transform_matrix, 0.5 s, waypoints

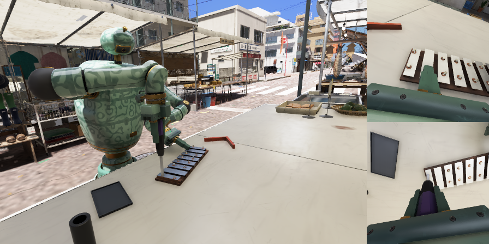R 522 -277 164, 0 0 -100, 1 100 0, 28. L 510 -35 33, 88 0 -47, 0 -100 1, 0. Base. Camera 874 -787 374, -43 87 -25, 90 44 -5
right matrix: -1.000 0.008 -0.001 0.522 0.008 1.000 -0.004 -0.277 0.000 -0.004 -1.000 0.164; gripper: 0.028
left matrix: 0.469 0.003 0.883 0.510 0.009 -1.000 -0.001 -0.035 0.883 0.008 -0.469 0.033; gripper: 0.000
base: 0.000 0.000 0.000

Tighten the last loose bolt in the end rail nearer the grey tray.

right matrix: -1.000 0.001 0.002 0.525 0.001 1.000 -0.004 -0.278 -0.002 -0.004 -1.000 0.176; gripper: 0.018
left matrix: 0.501 0.003 0.865 0.510 -0.001 -1.000 0.005 -0.033 0.865 -0.003 -0.501 0.021
base: 0.000 0.000 0.001
